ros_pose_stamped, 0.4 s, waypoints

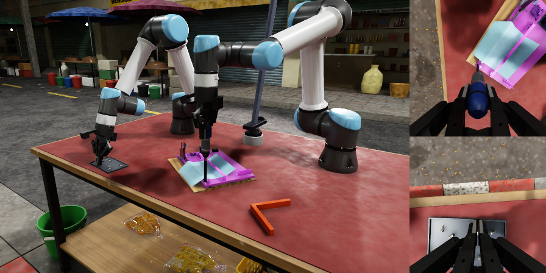R 642 -384 30, 31 -2 -95, -7 -100 0, 2. L 542 87 212, 0 0 -100, -100 -7 0, 29. Camera 1262 600 482, -77 -55 -31, -58 81 0
right_pose: {position: {x: 0.6424, y: -0.3842, z: 0.0302}, orientation: {x: 0.987, y: -0.034, z: 0.158, w: 0.006}}
right_gripper: {position: 0.0021}
left_pose: {position: {x: 0.5422, y: 0.0869, z: 0.2116}, orientation: {x: 0.733, y: -0.680, z: 0.002, w: 0.002}}
left_gripper: {position: 0.0293}

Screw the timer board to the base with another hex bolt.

right_pose: {position: {x: 0.6373, y: -0.3791, z: 0.0537}, orientation: {x: 0.990, y: -0.038, z: 0.133, w: -0.006}}
right_gripper: {position: 0.0008}
left_pose: {position: {x: 0.5421, y: 0.0861, z: 0.2048}, orientation: {x: 0.733, y: -0.680, z: 0.002, w: 0.002}}
left_gripper: {position: 0.0000}
